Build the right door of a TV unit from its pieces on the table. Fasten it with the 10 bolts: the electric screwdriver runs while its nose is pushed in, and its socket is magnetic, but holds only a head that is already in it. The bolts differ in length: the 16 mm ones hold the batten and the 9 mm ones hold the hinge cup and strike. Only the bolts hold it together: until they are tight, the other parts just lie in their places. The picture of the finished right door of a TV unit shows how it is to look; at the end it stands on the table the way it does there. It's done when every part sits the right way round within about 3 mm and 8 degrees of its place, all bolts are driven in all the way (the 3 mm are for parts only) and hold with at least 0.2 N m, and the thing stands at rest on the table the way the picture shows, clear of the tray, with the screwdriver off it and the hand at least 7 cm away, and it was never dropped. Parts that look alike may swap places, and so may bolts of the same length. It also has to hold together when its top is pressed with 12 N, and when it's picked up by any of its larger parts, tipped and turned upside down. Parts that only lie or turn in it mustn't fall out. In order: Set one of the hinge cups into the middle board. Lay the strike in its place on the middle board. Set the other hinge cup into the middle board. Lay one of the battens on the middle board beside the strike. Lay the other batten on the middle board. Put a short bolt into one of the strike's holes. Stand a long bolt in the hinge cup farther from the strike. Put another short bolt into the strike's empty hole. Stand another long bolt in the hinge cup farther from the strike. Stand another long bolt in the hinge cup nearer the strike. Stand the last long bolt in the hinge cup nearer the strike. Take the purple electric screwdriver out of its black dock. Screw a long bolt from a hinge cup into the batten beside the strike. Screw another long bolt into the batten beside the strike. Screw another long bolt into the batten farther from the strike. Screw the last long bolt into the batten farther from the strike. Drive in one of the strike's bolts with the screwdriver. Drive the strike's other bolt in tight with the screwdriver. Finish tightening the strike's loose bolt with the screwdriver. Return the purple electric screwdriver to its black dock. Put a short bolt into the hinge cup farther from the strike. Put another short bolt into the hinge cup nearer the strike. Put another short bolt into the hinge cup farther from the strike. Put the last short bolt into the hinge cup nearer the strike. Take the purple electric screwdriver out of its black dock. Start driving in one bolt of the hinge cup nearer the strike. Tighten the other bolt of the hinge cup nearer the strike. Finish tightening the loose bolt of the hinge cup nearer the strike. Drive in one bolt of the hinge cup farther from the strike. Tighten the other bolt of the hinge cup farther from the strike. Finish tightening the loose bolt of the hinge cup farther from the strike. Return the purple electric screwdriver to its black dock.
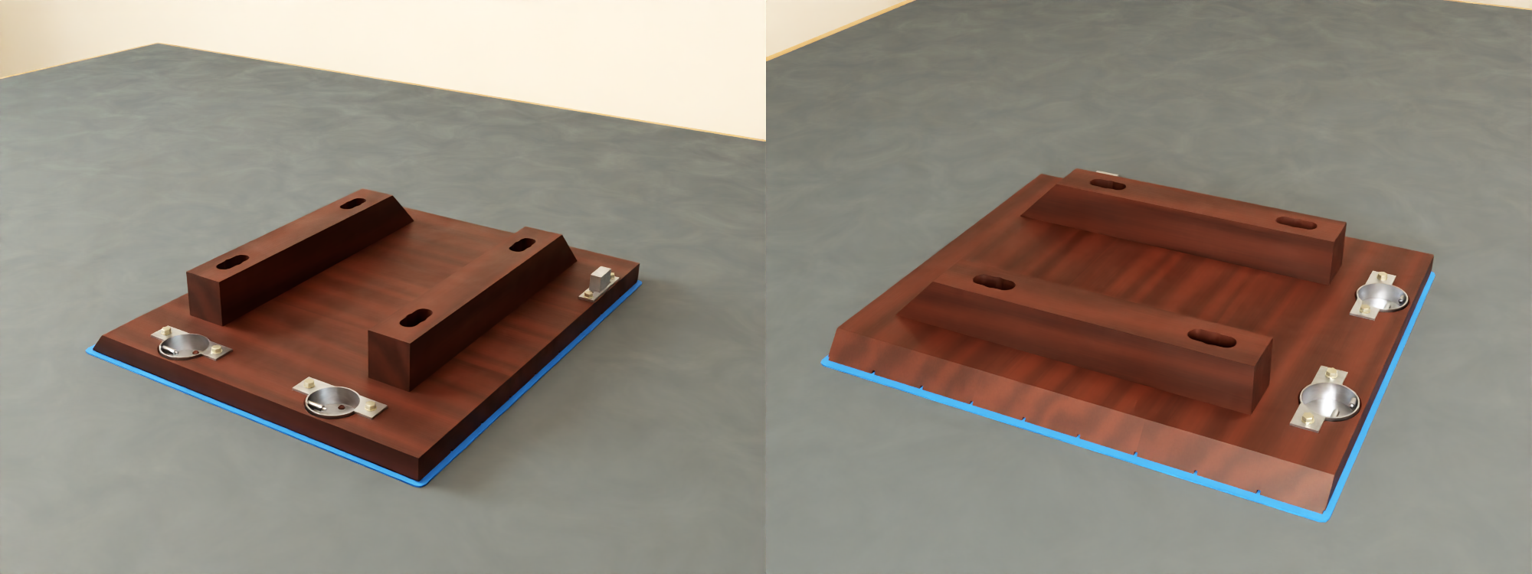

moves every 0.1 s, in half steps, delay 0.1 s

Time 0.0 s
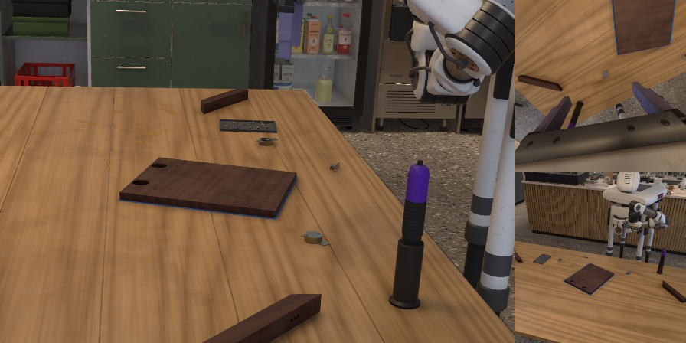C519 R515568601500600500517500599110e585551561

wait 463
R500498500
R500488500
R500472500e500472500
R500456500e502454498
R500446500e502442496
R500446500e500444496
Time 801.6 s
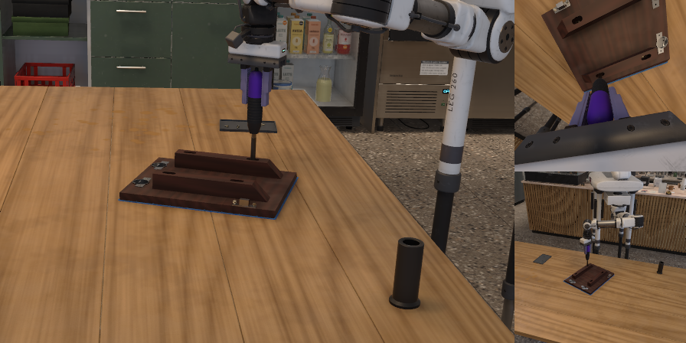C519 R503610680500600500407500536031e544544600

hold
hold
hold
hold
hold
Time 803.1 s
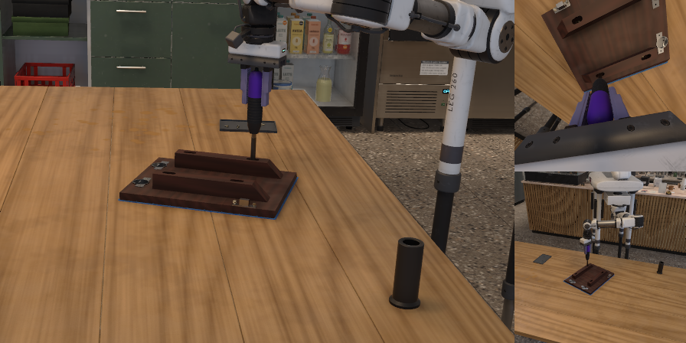C519 R503610680500600500407500536031e544544600

hold
hold
R500506498
R500496498
R500478498
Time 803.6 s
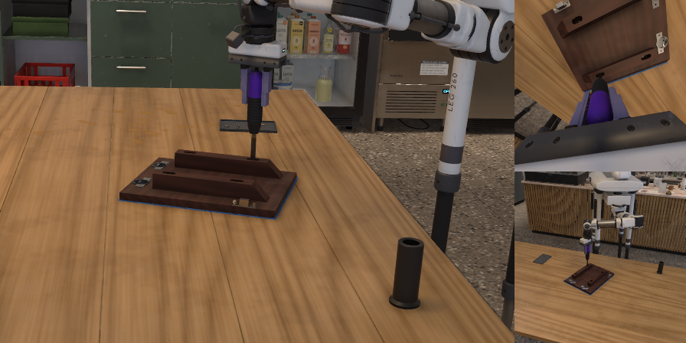C519 R503610680500600500407500536031e544544600

R498462498
R492440490500508500500
R486430478500516500500
R473440463498526500500
R461452451500534500500
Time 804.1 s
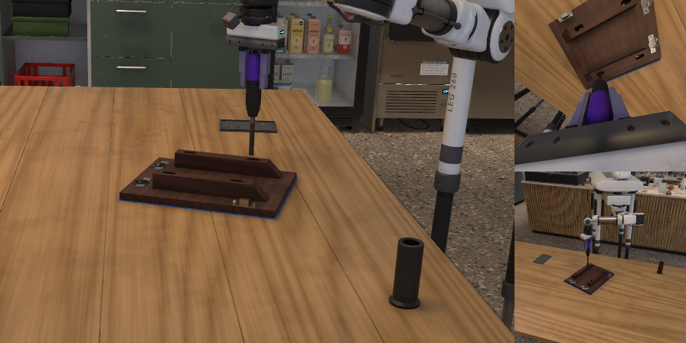C519 R502599677501600500409501541031e546539599

R457460443500538500500
R459462441500540502500
R463468443500540502500
R469476443500540500500
R477486444500540500500
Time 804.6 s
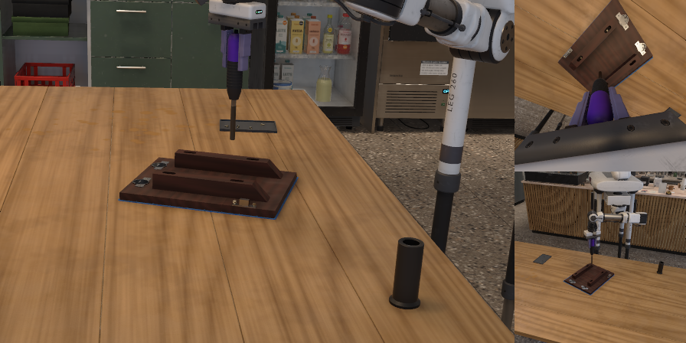C519 R491588663500600500428500569031e550540595

R485496444500540500500
R493506444498540500500
R499514446498540500500
R507524448500538500500
R513532448500538500500
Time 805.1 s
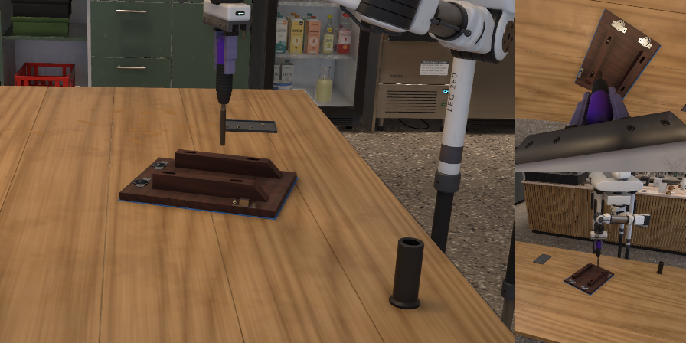C519 R488588649500600500457500590031e554544590

R519536448500540500500
R521538448500540500500
R519540450500538500500
R515540456500532500500
R509536472500522500500
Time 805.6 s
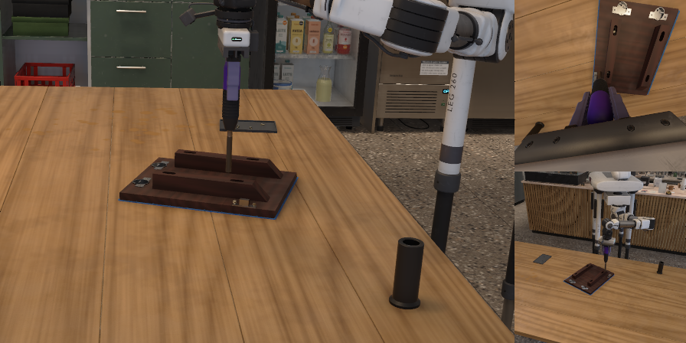C519 R492598635500600500491500600031e563552582

R506528488498512500500
R502514498
R500504500500500500500
R500498500
hold
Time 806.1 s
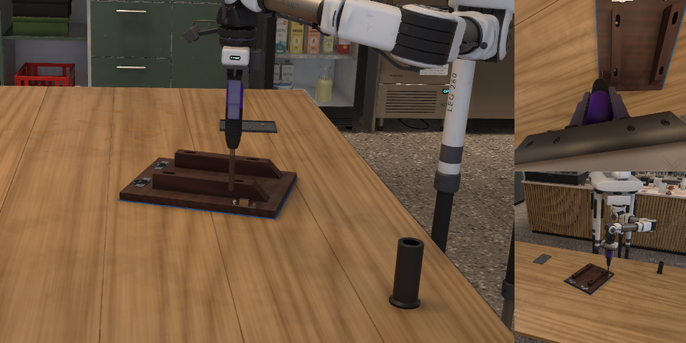C519 R493604632500600500502500600031e566555580

hold
hold
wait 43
R502502494504500500500
R504506488508500500500
R506512480514500498500
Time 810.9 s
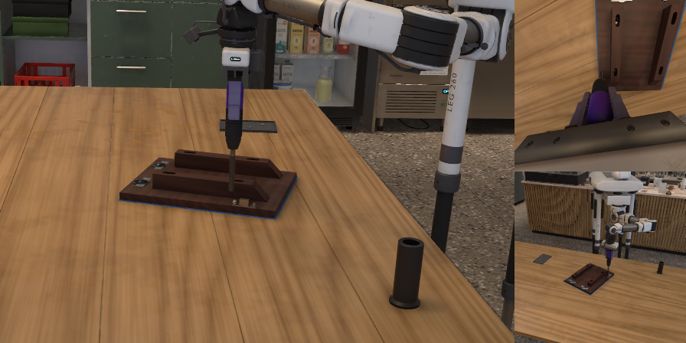C519 R493605631500600502501498600031e567556579

R507514474516500498500
R508516480514500498500
R504514490508500500500
R500510498504500500500
R500504498
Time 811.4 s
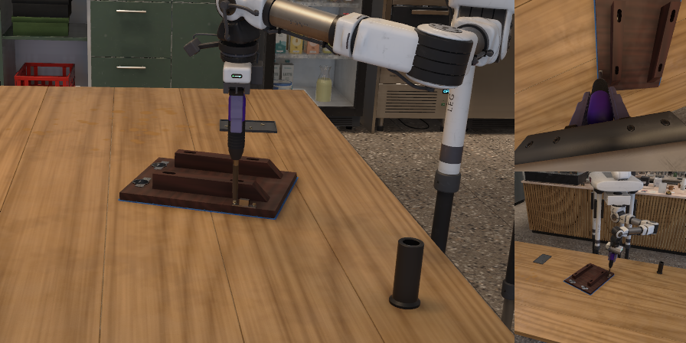C519 R494609627501599512501488599031e572562576

hold
hold
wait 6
R500500500
R500502502
hold
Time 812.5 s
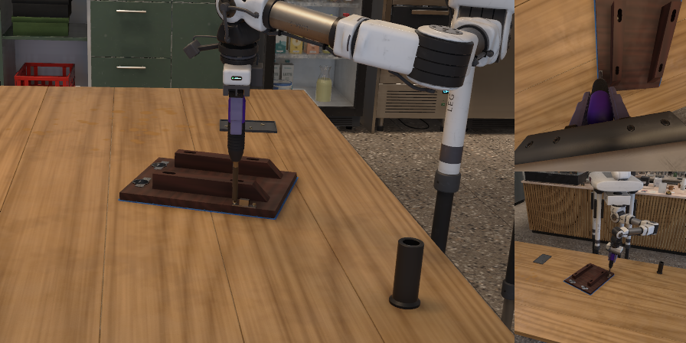C519 R494609626501599513501487599031e572563576

R500500500
R500500500
hold
hold
R500502500500498500500
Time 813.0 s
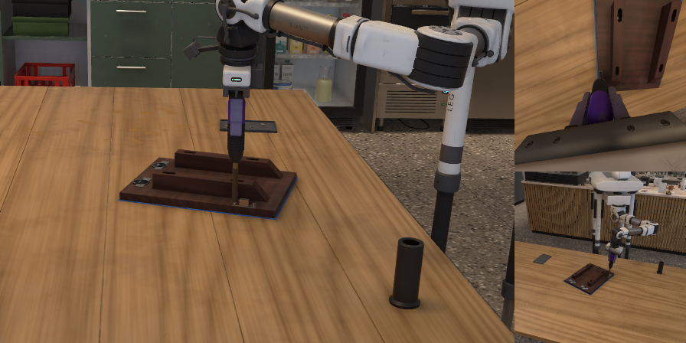C519 R494610627501599513501487599031e572563576

R500502498500492498500
R500502498500482496500
R500504498500468496500
R500504498498454494500
R500504500498442492500
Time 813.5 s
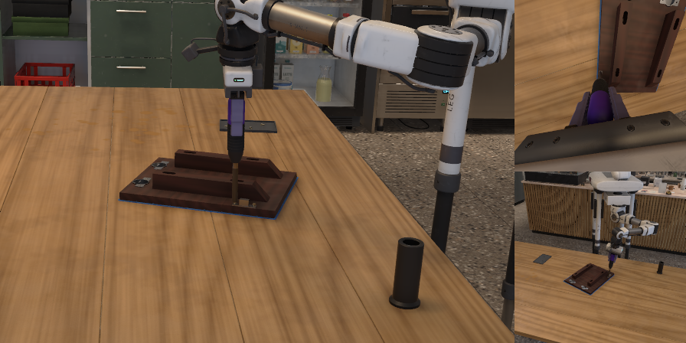C519 R494610626502599513488487598031e572563576

R500504500498434490500
R500500498498428490500
R502502498498422490500
R502502500498418488500
R502502502496422490500
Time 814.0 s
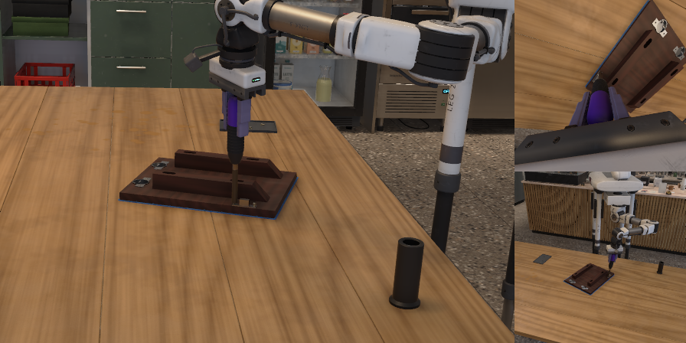C519 R494610626502599513433491574031e573560576

R502500510490444492500
R502500518484464496500
R503500524480474498500
R502500520482470500500
R502500512490452500500
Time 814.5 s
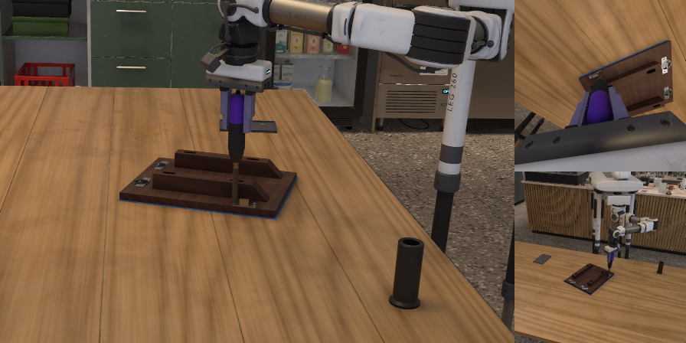C519 R495610629501600505406499535031e570554578

R500502502498434498500
R500502498500424498500
R500502498498432498500e498498502
R500502500498460500500
hold
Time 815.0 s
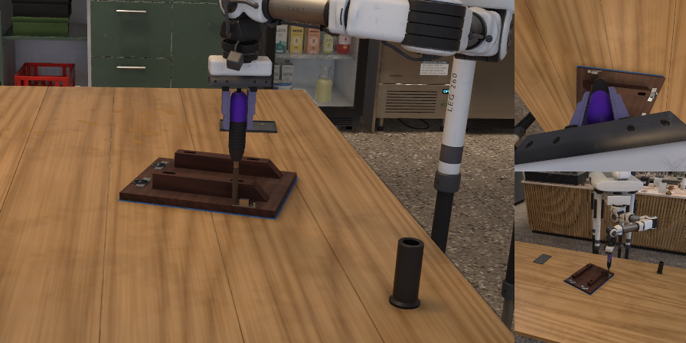C519 R495610631500600501402500481031e569551579

hold
R500502498
hold
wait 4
R500506500
R500508500
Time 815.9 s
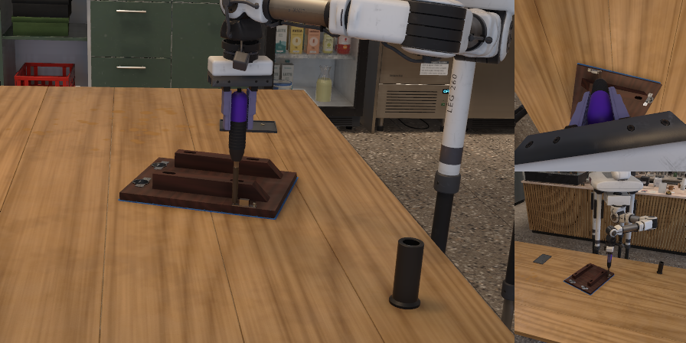C519 R496610631500600501403500475031e569551579

R500512498
R500512498
hold
hold
hold
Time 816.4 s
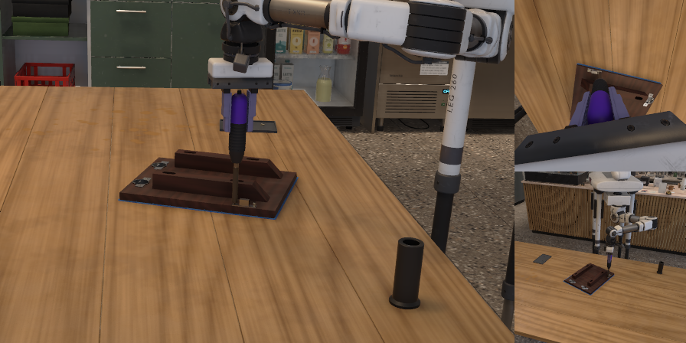C519 R496611631500600501403500475031e569552579

R500508498
hold
hold
hold
hold
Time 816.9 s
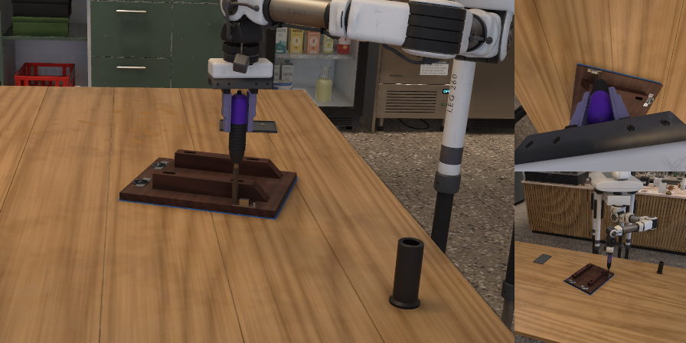C519 R496611631500600501403500475031e569552579

hold
hold
hold
hold
R500502498
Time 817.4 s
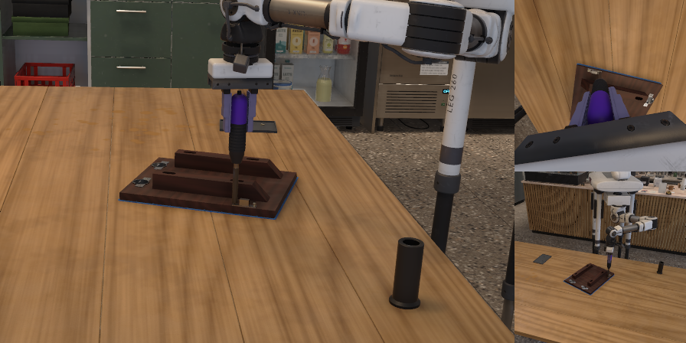C519 R496611631500600501403500475031e569552579

R500500498
hold
R500502498
hold
hold
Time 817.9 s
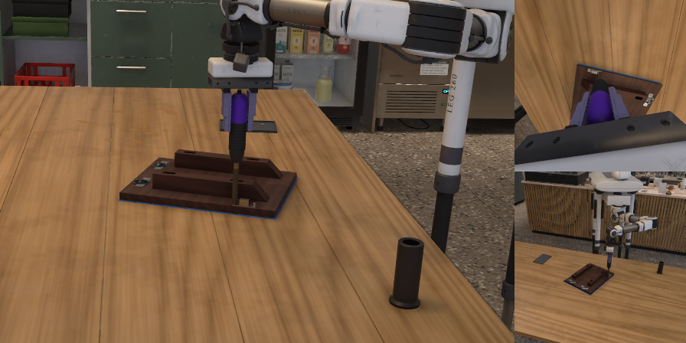C519 R496611631500600501403500475031e569552579

hold
hold
hold
hold
hold
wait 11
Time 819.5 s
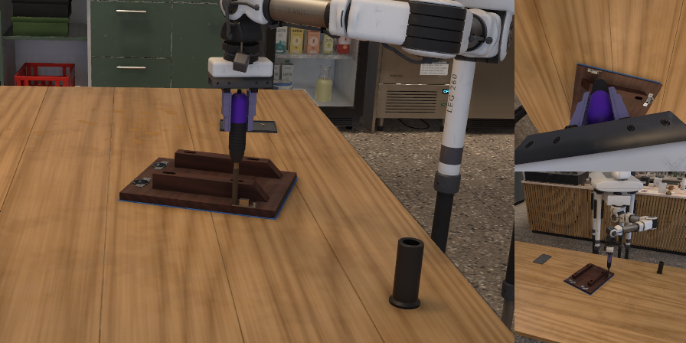C519 R496611631500600501403500475031e569552579

hold
hold
hold
hold
hold
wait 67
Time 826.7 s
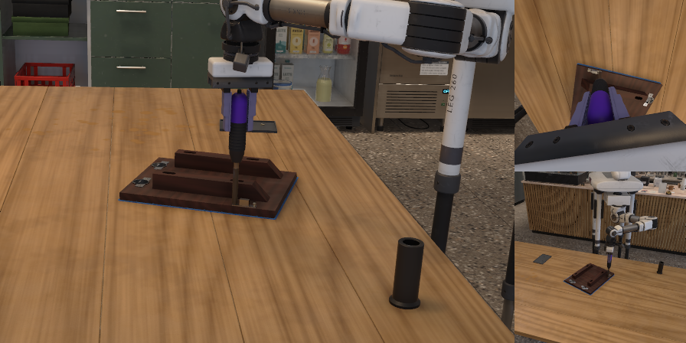C519 R496611631500600501403500475031e569552579

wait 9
R500500498
R500490500
R500480500
R502466498498504498500
R506466498500512500500
R510474496500526500500
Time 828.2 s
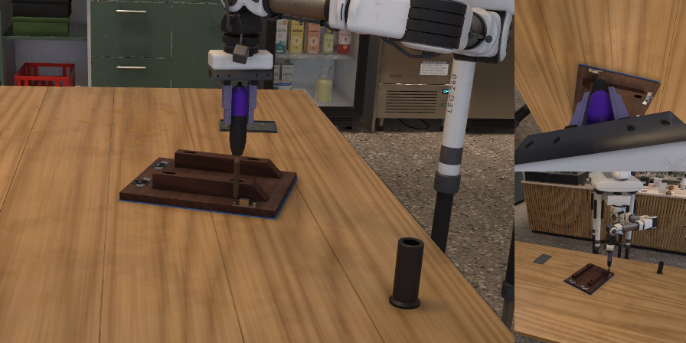C519 R496606631501600500403501477031e569550579

R516484494500534500500
R520486494500538500500
R522490494500538500500
R522490494500538500500
R520492494500538500500
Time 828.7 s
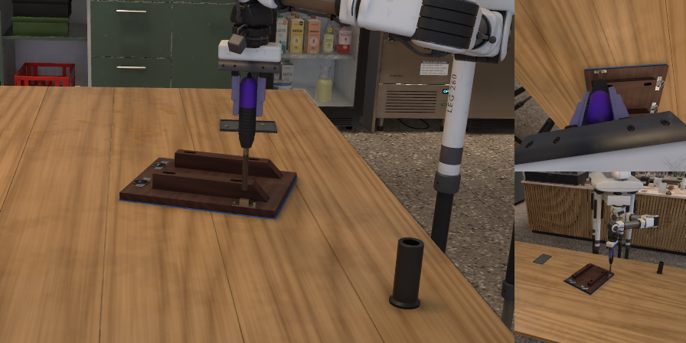C519 R500603629500600500400500508031e573549577

R518496494500538498500
R514504494500532498500
R510514496500522500500
R506516500500512500500
hold
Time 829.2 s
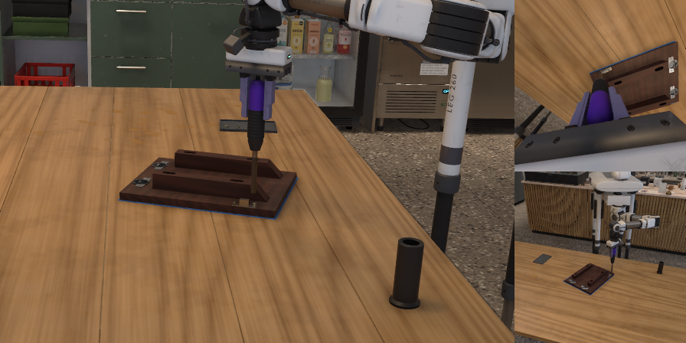C519 R504604628501600500406501535031e577551575

hold
R500498500
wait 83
R500502506496500500500
R500506516492500500500
R499508528484500498500
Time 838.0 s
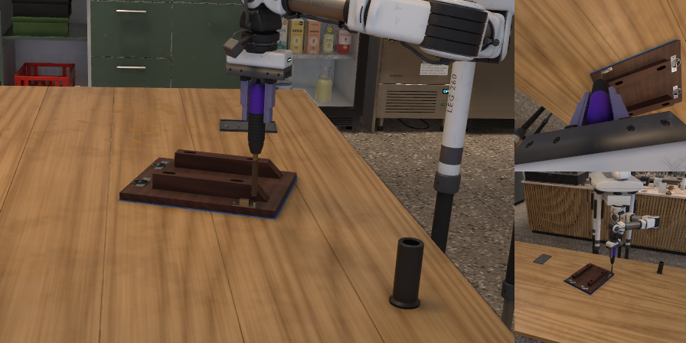C519 R504605628501600498407501536031e576551576

R497510534480500496500
R497512530482500496500
R498514520490500498500
R500510508496500500500
R500502502498500500500
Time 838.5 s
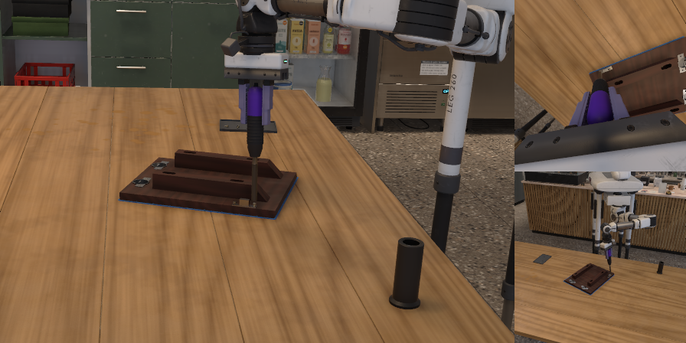C519 R504609635503599485407508535031e567547581

hold
hold
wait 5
R502500500
R502502502
R502504502
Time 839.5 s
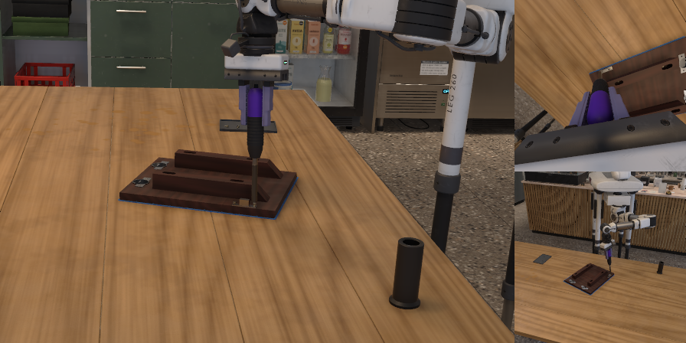C519 R504609635503599484407508535031e566547581

R500502500
R500500500
R500500500
hold
hold
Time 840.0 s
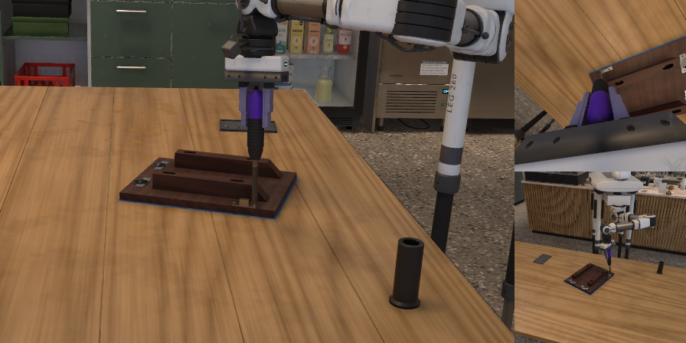C519 R504610635503599484407508535031e566547581

R500500500500496500500
R500502500500490502500
R500502500500478504500
R500502500500466506500
R500502500500454508500
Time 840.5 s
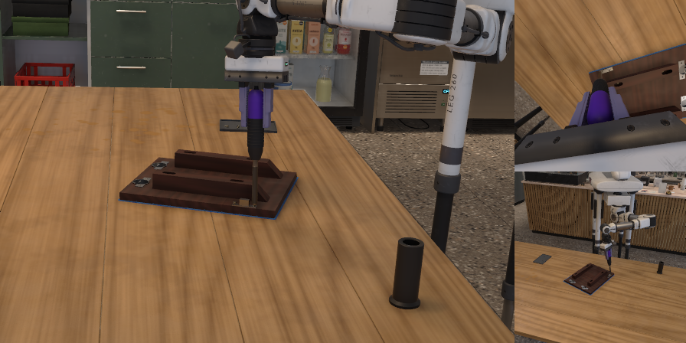C519 R504610635503599484403507524031e566547581

R502504500500442510500
R502504500498432510500
R502500498498426510500
R502502498498420512500
R502500500498416512500
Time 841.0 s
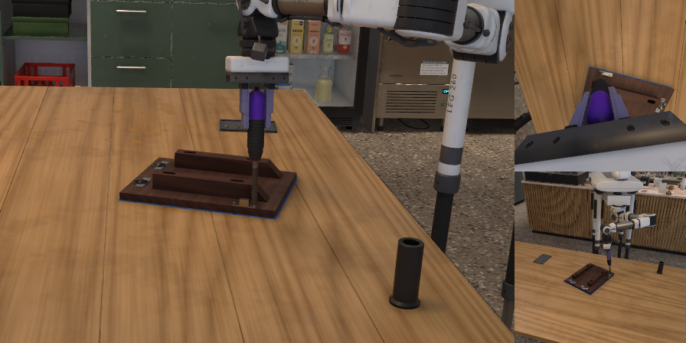C519 R504610635503599485405497467031e566545581

R502500498500426510500e504500496
R502498490506450506500
R504498484512468506500
R504498480514474504500
R504498482514476504500
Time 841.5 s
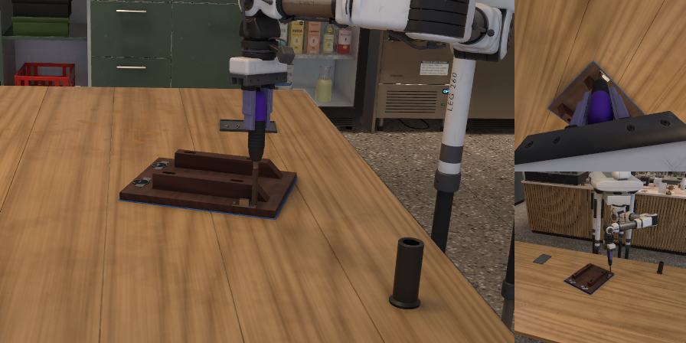C519 R505610633501600491433494426031e570546579

R504498482514478502500
R506498486512470502500
R504500492506454502500
R502500498502440500500
R500500502502436498500
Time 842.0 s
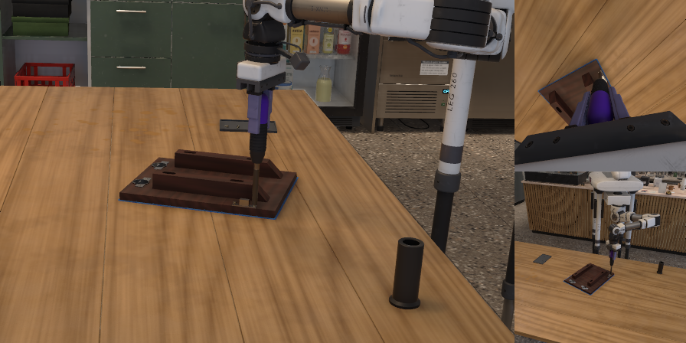C519 R505610630499600500460500408031e578548575

R500500502502448498500
R502500502500472500500
hold
hold
R500500500502500498500
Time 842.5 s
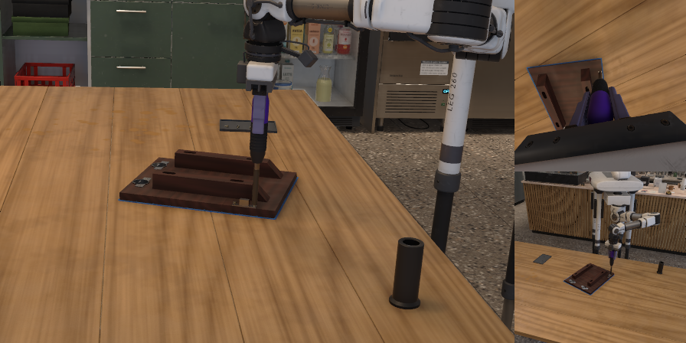C519 R506610630499600500490500401031e578546576

hold
hold
hold
hold
hold
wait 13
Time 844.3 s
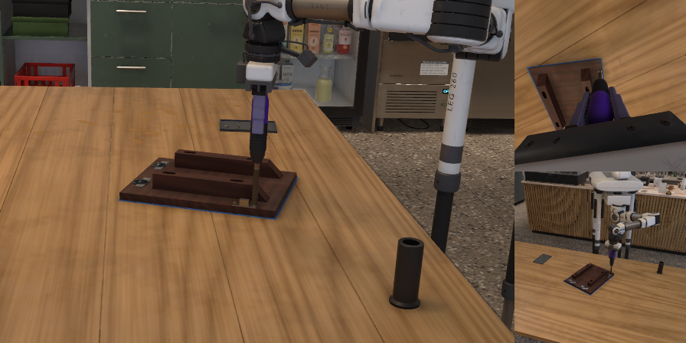C519 R505610630499600500490500401031e578546576

hold
hold
hold
hold
hold
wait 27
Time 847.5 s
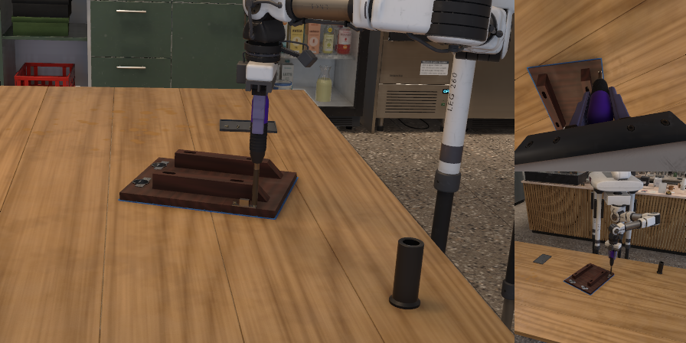C519 R505610630499600500490500401031e578546576

hold
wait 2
R500504502
R500508502
hold
R500508500
